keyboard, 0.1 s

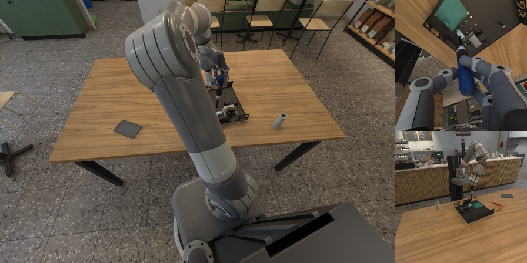R 103 498 611, 37 92 -9, 54 -14 83, 25, tips 0 -16 174, 30 5 173, 0 32 180, -30 9 175. Base. Head -22 57. Camera 781, 0 84 55, 100 0 0

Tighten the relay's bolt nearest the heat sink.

> d11 f2 w1 q3 x15
